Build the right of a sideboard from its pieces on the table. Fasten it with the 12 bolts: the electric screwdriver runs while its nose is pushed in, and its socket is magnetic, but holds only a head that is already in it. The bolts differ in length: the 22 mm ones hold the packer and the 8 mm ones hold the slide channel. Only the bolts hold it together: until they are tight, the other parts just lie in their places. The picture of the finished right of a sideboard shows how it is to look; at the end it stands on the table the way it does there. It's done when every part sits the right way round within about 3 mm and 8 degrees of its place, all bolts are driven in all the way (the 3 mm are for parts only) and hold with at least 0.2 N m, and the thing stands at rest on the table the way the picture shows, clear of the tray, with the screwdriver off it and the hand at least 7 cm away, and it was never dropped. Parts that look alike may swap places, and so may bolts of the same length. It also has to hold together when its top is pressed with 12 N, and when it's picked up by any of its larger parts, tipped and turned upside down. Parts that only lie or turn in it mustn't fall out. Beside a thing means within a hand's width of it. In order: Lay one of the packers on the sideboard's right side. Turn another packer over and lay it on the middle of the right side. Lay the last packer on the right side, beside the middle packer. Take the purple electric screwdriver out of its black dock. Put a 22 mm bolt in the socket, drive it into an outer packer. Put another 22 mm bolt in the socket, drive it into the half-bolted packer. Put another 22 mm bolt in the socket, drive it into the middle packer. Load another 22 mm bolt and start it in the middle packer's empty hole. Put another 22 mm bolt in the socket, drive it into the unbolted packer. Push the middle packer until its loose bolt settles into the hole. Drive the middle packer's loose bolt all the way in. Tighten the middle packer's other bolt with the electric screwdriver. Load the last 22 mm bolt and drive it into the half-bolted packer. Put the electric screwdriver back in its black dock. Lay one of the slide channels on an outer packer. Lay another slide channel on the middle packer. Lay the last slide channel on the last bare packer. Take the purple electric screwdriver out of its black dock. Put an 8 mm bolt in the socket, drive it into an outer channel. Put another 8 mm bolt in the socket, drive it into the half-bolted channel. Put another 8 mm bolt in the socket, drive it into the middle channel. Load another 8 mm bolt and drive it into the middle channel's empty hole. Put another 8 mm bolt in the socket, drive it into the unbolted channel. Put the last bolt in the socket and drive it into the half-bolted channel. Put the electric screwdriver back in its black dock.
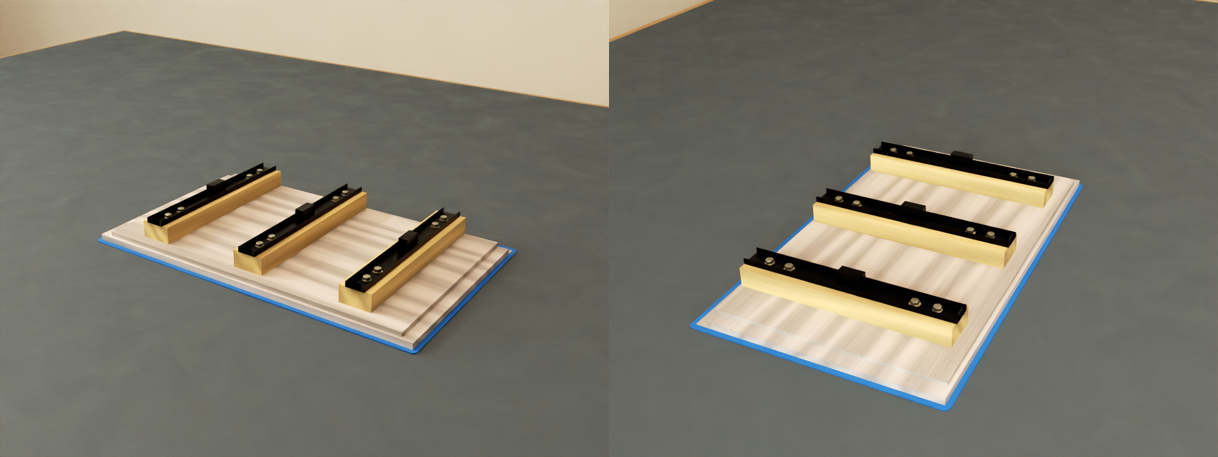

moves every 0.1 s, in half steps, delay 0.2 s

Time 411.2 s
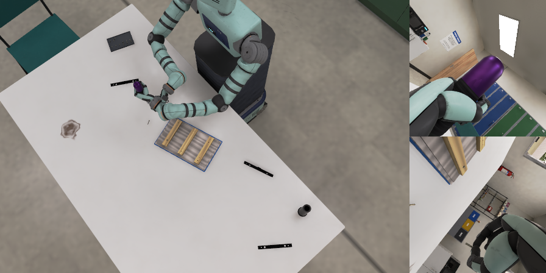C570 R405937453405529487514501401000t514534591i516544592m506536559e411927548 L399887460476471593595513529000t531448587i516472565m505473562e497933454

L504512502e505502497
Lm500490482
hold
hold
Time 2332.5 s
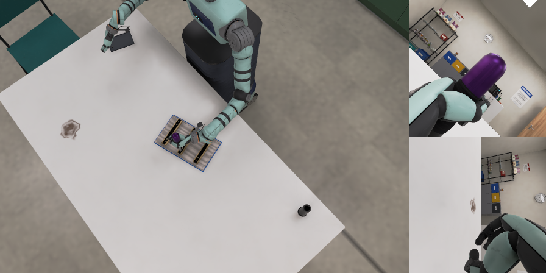C570 R336940542441581500482487402003t514528590i515551592m506536562e390930629 L431930406409489540539508592000t530448587i516472565m505474563e525945471

hold
hold
hold
hold
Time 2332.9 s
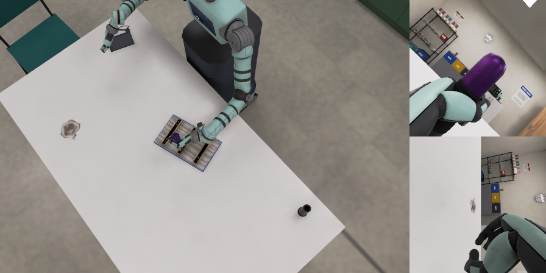C570 R336940542441581500482487402003t514528590i515551592m506536562e390930629 L431930406409489540539508592000t531448587i516472565m505474563e525945471

Lt498489493
hold
Lm500486484
hold
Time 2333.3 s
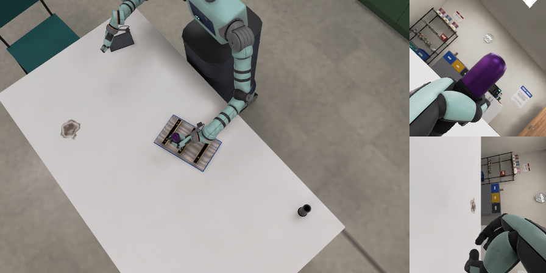C570 R336940542441581500482487402003t514528590i515551592m506536562e390930629 L431930406409489540539508592000t531448587i516472565m505474563e525945471

hold
hold
hold
hold
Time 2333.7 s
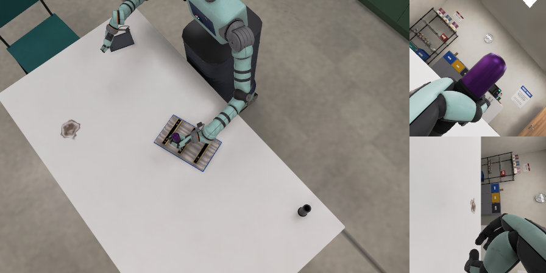C570 R336940542441581500482487402003t514528590i515551592m506536562e390930629 L431930406409489540539508592000t531448587i516472565m505474563e525945471

hold
hold
Lt497489493
hold
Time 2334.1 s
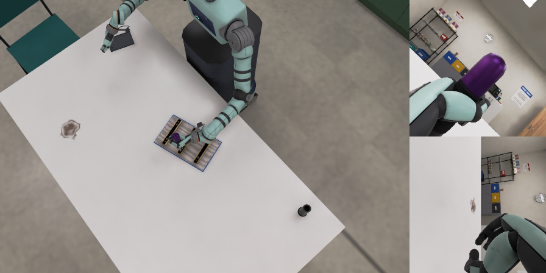C570 R336940542441581500482487402003t514528590i515551592m506536562e390930629 L431930406409489540539508592000t531448587i516472565m505474563e525945471

hold
Lm499487484
hold
hold
